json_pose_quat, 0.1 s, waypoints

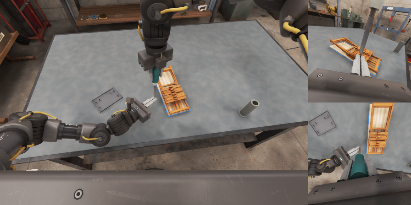R 509 -5 259, 2 1 -100, 51 -86 0, 35. L 502 3 93, 70 -70 -18, -71 -71 0, 2. Base. Head 0 58. Camera 119 0 683, 53 0 -85, 0 -100 0
{"right": {"position": [0.509, -0.005, 0.259], "rotation": [0.001, -0.965, -0.262, -0.009], "gripper": 0.035}, "left": {"position": [0.502, 0.003, 0.093], "rotation": [0.245, 0.709, -0.293, 0.592], "gripper": 0.002}, "base": [0.000, 0.000, 0.000], "head": [-0.002, 1.012]}

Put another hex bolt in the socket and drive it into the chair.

{"right": {"position": [0.508, -0.006, 0.259], "gripper": 0.000}, "left": {"position": [0.502, 0.003, 0.097], "rotation": [0.245, 0.709, -0.295, 0.592], "gripper": 0.000}, "head": [-0.008, 1.014]}
